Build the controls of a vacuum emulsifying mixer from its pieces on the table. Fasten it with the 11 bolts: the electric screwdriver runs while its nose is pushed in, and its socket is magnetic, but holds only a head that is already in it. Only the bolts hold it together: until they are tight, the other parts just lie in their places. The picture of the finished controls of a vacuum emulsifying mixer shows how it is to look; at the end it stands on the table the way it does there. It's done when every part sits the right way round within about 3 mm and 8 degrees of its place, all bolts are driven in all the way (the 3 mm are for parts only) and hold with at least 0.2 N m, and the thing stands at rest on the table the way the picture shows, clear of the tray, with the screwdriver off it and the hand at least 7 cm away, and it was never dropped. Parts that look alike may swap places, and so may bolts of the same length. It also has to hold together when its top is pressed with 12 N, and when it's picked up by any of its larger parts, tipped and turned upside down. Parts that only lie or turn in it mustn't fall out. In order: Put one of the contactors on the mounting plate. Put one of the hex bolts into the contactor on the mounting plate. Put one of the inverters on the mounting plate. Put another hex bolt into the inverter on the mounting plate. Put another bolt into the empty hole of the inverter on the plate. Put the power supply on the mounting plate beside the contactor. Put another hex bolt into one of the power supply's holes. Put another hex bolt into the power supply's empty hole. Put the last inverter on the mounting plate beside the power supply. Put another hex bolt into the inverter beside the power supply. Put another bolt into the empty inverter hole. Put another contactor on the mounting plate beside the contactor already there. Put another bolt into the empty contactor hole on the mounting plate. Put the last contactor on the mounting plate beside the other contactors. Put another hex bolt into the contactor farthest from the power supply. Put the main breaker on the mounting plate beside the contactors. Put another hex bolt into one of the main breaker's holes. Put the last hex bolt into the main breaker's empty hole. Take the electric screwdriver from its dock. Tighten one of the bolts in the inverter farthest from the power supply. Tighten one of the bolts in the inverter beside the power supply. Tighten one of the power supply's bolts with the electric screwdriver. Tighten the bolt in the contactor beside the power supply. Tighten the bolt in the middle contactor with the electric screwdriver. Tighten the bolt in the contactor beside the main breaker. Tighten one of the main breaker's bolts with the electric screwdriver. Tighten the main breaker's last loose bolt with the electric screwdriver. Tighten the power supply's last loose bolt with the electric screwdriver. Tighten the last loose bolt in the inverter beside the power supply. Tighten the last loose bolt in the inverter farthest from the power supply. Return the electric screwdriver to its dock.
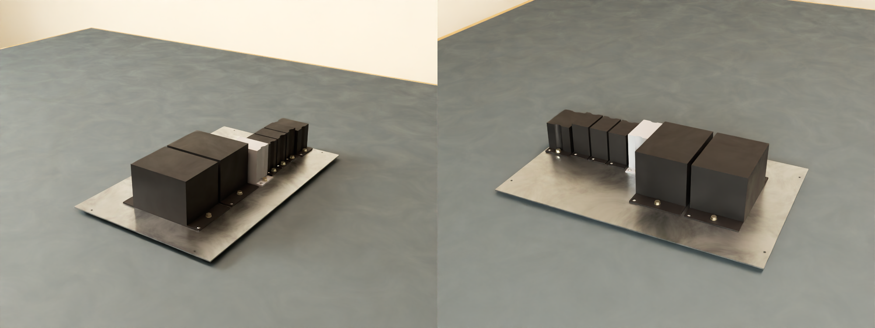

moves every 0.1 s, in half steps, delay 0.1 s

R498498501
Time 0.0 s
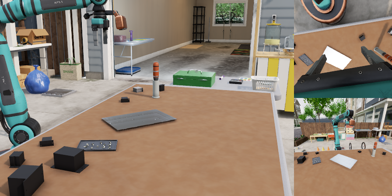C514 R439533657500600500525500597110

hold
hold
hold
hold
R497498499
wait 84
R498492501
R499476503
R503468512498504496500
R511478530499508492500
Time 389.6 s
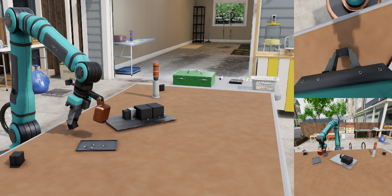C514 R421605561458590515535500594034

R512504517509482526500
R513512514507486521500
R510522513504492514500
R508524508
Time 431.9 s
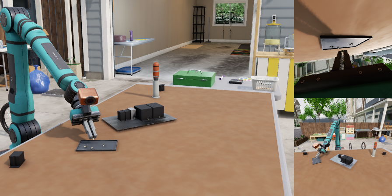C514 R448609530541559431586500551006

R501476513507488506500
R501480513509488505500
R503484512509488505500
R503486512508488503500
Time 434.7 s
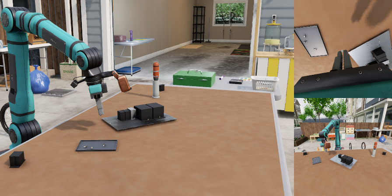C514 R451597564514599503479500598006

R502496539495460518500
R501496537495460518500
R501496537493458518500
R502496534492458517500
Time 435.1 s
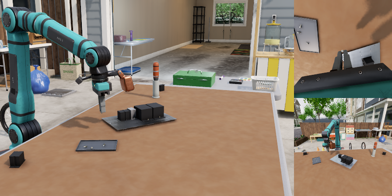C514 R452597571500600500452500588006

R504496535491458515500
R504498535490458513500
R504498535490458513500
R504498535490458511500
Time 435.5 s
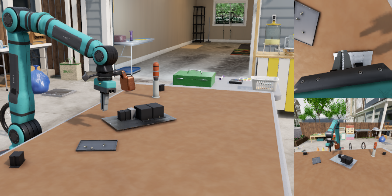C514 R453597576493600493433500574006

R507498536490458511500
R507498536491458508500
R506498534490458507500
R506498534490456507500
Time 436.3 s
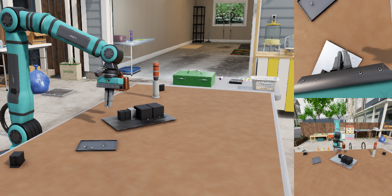C514 R456597589493597475404500528006

R510502537492456501500
R510502537492456501500
R509504540494456501500
R509506540493456499500
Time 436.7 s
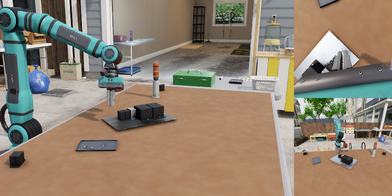C514 R458598597501595468400500496006

R509508540495454498500
R511508539495454498500
R512510538497454497500
R512512543497456499500
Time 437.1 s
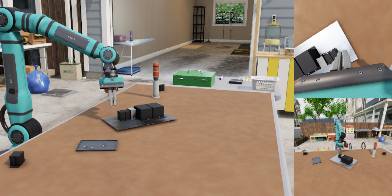C514 R460600603510594467404500471006

R513518549497462499500
R512528553497468499500
R512540543499478498500
R509546526
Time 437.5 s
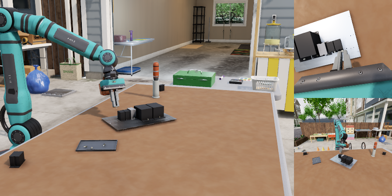C514 R462605611517593468412500452006

R507544510
R503534503
R500520500
hold
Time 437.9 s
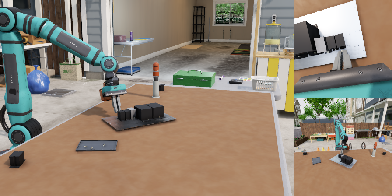C514 R463612613518593469413500451006

hold
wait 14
R501500497
R504506489
R506514484
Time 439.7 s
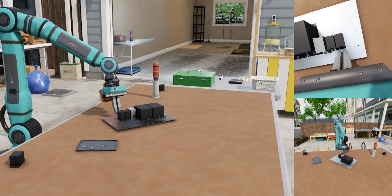C514 R464613612518593469413500451006

R505516487
R502514495
R500510500
R498506501
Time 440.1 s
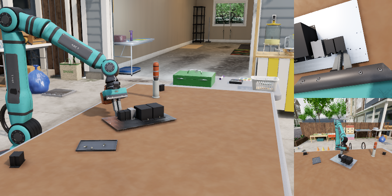C514 R465615610518593469413500451006

R498504501
hold
hold
hold
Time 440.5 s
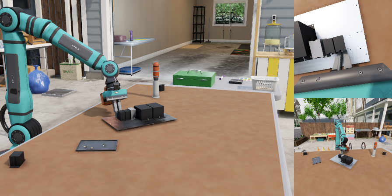C514 R464616610518593469413500451006

hold
hold
hold
hold
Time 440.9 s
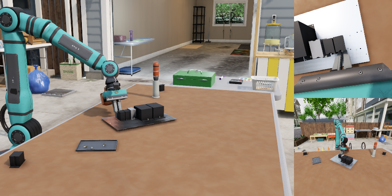C514 R464616610518593469413500451006

hold
hold
hold
hold
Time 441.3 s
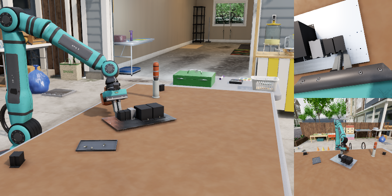C514 R464616610518593469413500451006

hold
hold
hold
R498498501500500500515
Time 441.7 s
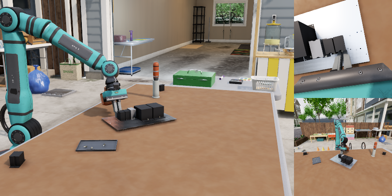C514 R464616610518593469413500451006

R498498501500500500504
hold
hold
hold
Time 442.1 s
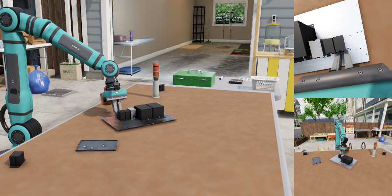C514 R464616611518593469413500451010

hold
hold
hold
hold
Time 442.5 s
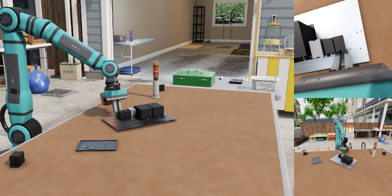C514 R464616611518593469413500451010

hold
hold
hold
hold
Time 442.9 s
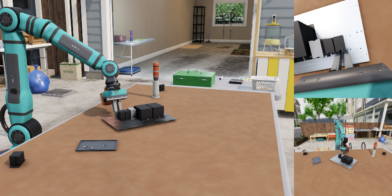C514 R464616611518593469413500451010

hold
hold
hold
hold
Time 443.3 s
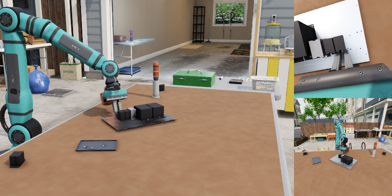C514 R464616611518593469413500451010

hold
hold
hold
hold
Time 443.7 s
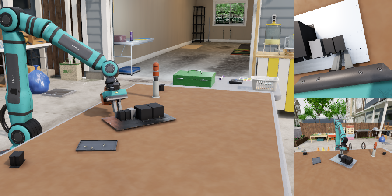C514 R464616611518593469413500451010

hold
hold
hold
hold
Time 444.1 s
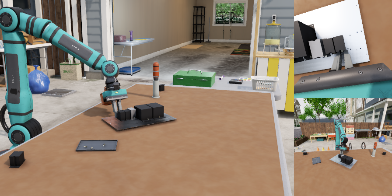C514 R464616611518593469413500451010

hold
hold
hold
hold
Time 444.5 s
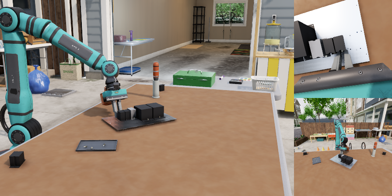C514 R464616611518593469413500451010

hold
hold
hold
hold
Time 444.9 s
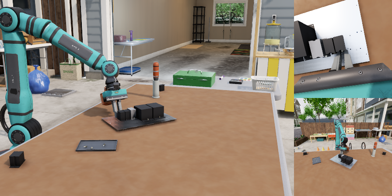C514 R464616611518593469413500451010

hold
hold
hold
hold
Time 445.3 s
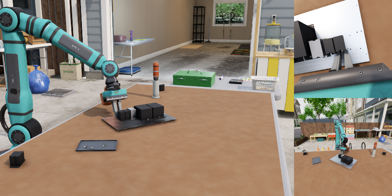C514 R464616611518593469413500451010

hold
hold
hold
hold
hold
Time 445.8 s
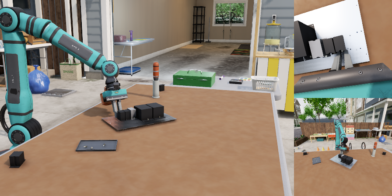C514 R464616611518593469413500451010

hold
hold
hold
hold
hold
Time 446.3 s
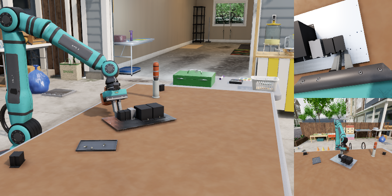C514 R464616611518593469413500451010

hold
hold
hold
hold
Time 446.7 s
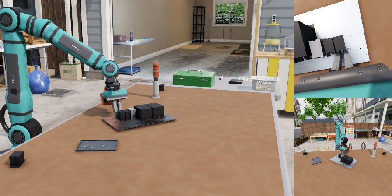C514 R464616611518593469413500451010

hold
hold
hold
hold
hold
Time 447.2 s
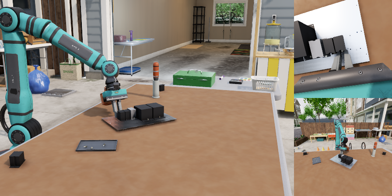C514 R464616611518593469413500451010

hold
hold
hold
hold
hold
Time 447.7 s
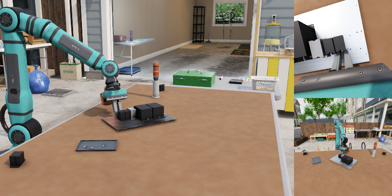C514 R464616611518593469413500451010

hold
hold
hold
hold
hold
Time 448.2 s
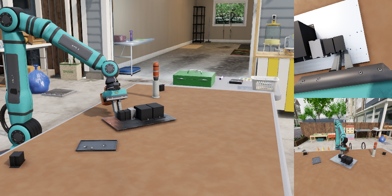C514 R464616611518593469413500451010

hold
hold
hold
hold
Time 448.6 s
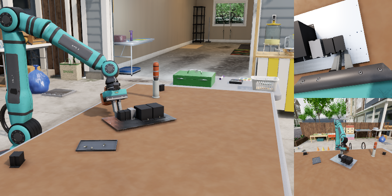C514 R464616611518593469413500451010

hold
hold
hold
hold
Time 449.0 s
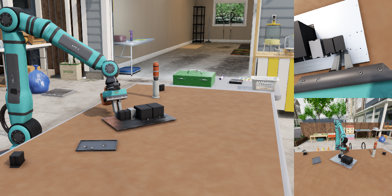C514 R464616611518593469413500451010

hold
hold
hold
hold
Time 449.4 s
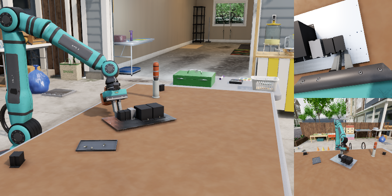C514 R464616611518593469413500451010

hold
hold
hold
hold
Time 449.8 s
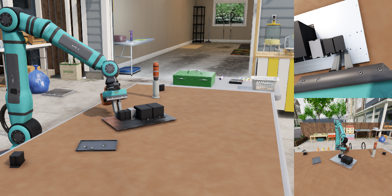C514 R464616611518593469413500451010

hold
hold
hold
hold
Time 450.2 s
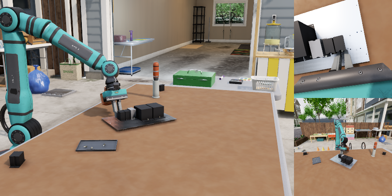C514 R464616611518593469413500451010

hold
R496492502
R494478507
R492458517
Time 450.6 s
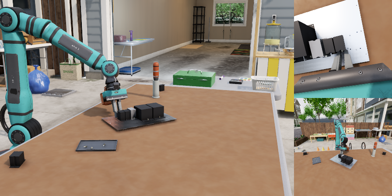C514 R464615611518593469413500451010

R492442527
R496432545
R503428566500498500500
R512428587500496500540
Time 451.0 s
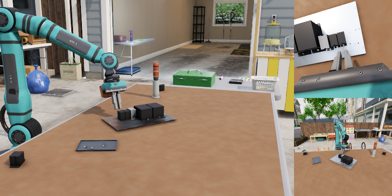C514 R464602620518593469413500450010

R518434601500496500540
R527444611500496500535
R534456618500496500500
R540464622500494500500
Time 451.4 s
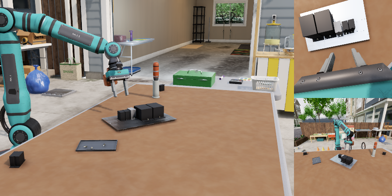C514 R469593640519593469415500448053

R541470624499494498500
R539476625499494498500
R539480625499494498500
R542484626499494498500
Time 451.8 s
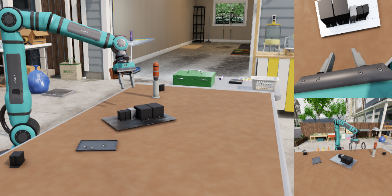C514 R475589660521592468416500445053

R543488623499494498500
R545488622499494498500
R545490622499494498500
R543494623499494498500
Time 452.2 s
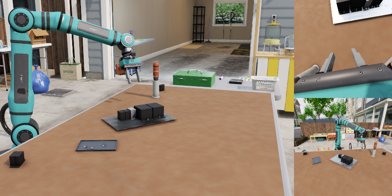C514 R484586685523592468419500442053

R541498624497494497500
R540502622497494497500
R540504622498494496500
R542506621498494496500
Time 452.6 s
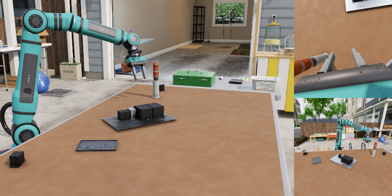C514 R492587708525591467421500439053

R544506625498494496500
R544510627497492497500
R543514628497494497500
R541516624496494495500
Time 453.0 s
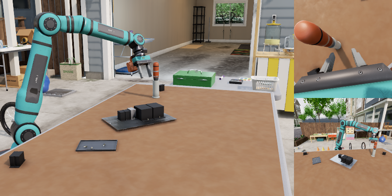C514 R499589728528590466423500437053

R539520620496494495500
R540522616496494495500
R540526616498494495500
R541530613498494495500
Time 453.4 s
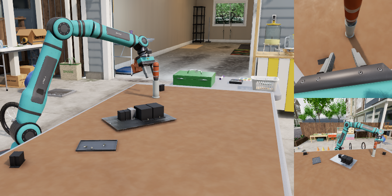C514 R506593750531588464425500434053

R541534609
R538540597499496498500
R533544575499498498500
R524544551
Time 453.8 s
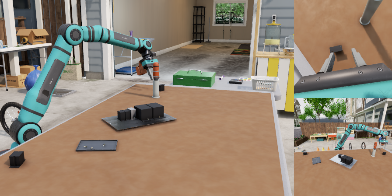C514 R514602770533587463426500433053

R516536526
R510528509
R504512500
hold
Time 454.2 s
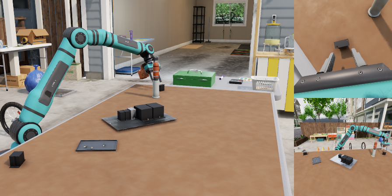C514 R516607772534587463426500432053

hold
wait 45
R498500496
R500510491499498498500
R503520486499496498500
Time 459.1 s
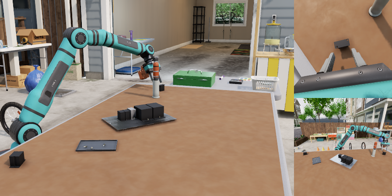C514 R516608771534587464427500432053

R506528484
R510530483
R510528487
R509522490
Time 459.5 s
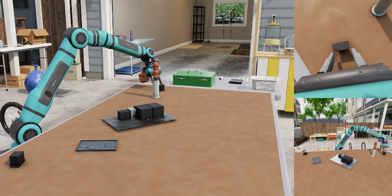C514 R518614769535586464428500431053

R505514491
R504510494
R502506495
R503504497
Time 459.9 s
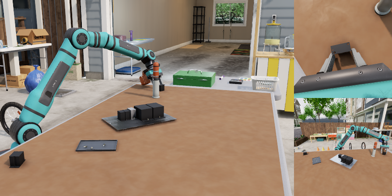C514 R519617768535586464428500431053

hold
R499498498
R497496499500500500460
R497496499500500500460
